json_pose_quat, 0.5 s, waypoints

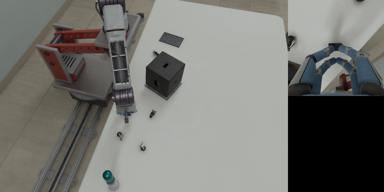R 544 -515 47, -12 26 -96, -92 -39 1, 9, tips 18 -11 147, 18 14 147, -18 6 146, -18 -6 146. Base. Camera 780 -999 1001, -15 52 -84, 96 28 0
{"arm": {"position": [0.544, -0.515, 0.047], "rotation": [0.078, -0.823, 0.548, 0.124], "gripper": 0.009, "thumb": [0.018, -0.011, 0.147], "index": [0.018, 0.014, 0.147], "middle": [-0.018, 0.006, 0.146], "ring": [-0.018, -0.006, 0.146]}, "base": [0.000, 0.000, 0.000]}

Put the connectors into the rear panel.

{"arm": {"position": [0.583, -0.425, 0.200], "rotation": [0.013, -0.922, 0.385, 0.038], "gripper": 0.000, "thumb": [0.018, -0.004, 0.144], "index": [0.018, 0.005, 0.143], "middle": [-0.018, 0.000, 0.143], "ring": [-0.018, 0.000, 0.143]}}
